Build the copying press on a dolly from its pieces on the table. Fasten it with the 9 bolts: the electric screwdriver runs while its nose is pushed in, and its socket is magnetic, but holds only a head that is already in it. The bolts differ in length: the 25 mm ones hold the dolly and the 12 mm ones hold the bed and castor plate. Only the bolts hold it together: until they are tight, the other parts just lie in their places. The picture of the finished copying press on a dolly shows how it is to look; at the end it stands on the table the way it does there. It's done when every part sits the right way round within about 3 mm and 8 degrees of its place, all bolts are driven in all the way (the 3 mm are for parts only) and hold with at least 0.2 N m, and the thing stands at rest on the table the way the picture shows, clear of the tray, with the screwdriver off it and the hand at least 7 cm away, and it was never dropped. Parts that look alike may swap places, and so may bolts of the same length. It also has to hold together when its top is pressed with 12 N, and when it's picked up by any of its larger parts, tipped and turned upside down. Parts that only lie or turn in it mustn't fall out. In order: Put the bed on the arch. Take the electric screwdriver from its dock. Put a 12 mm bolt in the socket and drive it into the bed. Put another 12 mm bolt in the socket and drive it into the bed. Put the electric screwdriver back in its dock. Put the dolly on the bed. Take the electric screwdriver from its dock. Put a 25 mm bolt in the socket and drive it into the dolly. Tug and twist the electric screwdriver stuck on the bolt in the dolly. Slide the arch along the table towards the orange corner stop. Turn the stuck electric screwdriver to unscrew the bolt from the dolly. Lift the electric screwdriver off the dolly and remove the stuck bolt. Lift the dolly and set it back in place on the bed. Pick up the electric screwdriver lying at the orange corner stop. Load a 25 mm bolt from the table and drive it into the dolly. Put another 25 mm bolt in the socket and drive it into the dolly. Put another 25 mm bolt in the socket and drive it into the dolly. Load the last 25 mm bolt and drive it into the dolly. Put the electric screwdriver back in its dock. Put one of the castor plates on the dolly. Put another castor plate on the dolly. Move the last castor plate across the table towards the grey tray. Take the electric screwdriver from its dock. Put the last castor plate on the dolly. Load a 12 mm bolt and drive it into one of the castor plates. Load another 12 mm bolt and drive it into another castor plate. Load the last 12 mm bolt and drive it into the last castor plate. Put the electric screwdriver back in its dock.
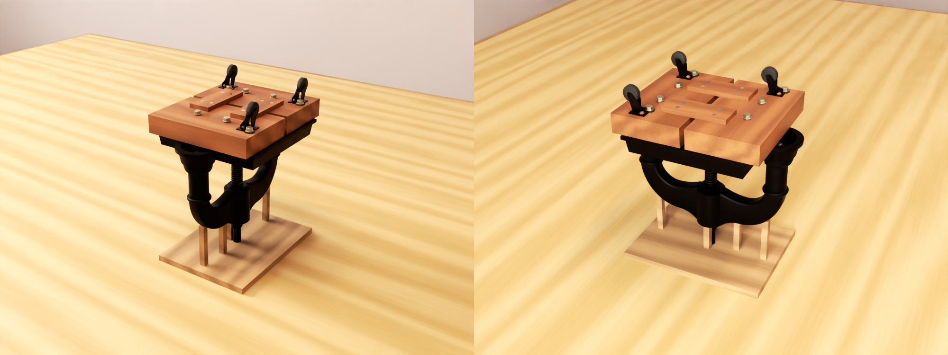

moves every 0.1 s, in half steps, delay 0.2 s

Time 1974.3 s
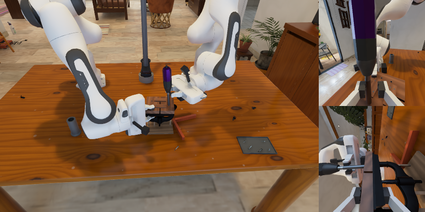C539 R496629406591500542499600500033e405533441 L512611413413498450450505587020e573504488

hold
hold
hold
hold
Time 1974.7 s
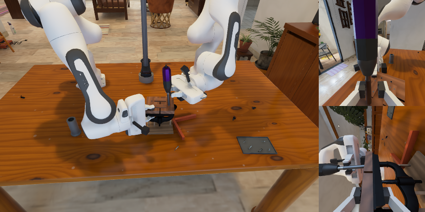C539 R496629406591501542499600500033e405533441 L512611414413498450450505587020e573504488

hold
hold
hold
hold
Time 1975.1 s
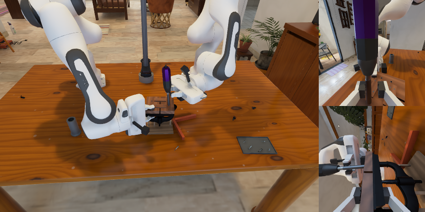C539 R496629406591500542499600500033e405533441 L512611413413498450450505587020e573504488

hold
hold
hold
hold
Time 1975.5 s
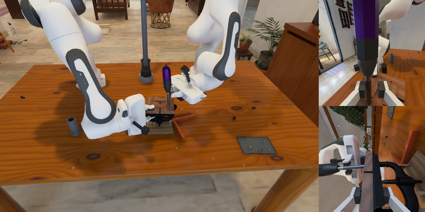C539 R496629406591500542499600500033e405533441 L512611414413498450450505587020e573504488

hold
hold
hold
hold
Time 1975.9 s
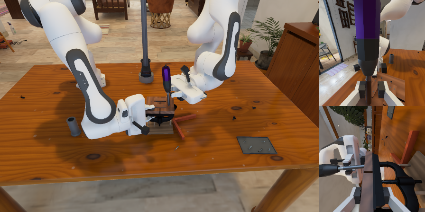C539 R496629406591500542499600500033e405533441 L512611414413498450450505587020e573504488

hold
hold
hold
hold
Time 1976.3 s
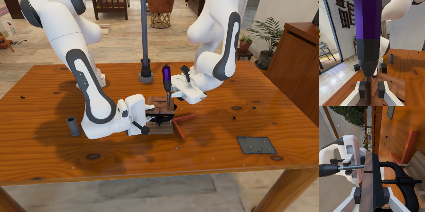C539 R496629406591500542499600500033e405533441 L512611414413498450450505587020e573504488

hold
hold
hold
hold
